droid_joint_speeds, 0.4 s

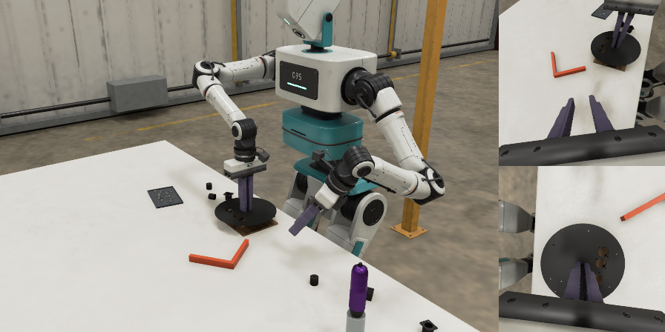R joints 92 1 -112 92 -89 68 -2, 378 50 50, 0 0 -100, 100 5 0, 8. L joints -8 40 26 118 -104 97 134, 386 331 113, 32 -49 -81, -84 -55 1, 35. Torso joints 353. Base. Camera 1081 1237 751, -48 -79 -38, -85 52 -2

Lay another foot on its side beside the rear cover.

[0.00, 0.00, 0.00, 0.00, 0.00, 0.00, 0.00, 0.77, 0.00, 0.00, 0.00, 0.00, 0.00, 0.00, 0.00, 0.70, 0.000, 0.000, 0.000, 0.000]
